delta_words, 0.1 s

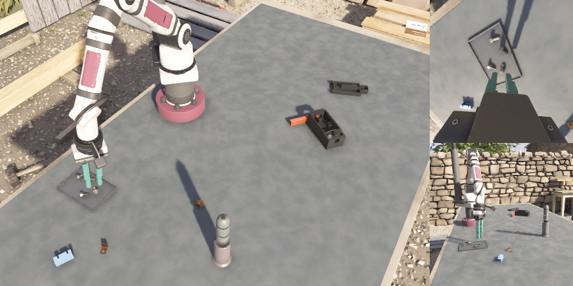R -335 826 625, -14 99 -7, 88 16 44, 18. Camera 880, 0 73 68, 100 0 0

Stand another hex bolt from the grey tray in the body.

R right 0 tipaway 0
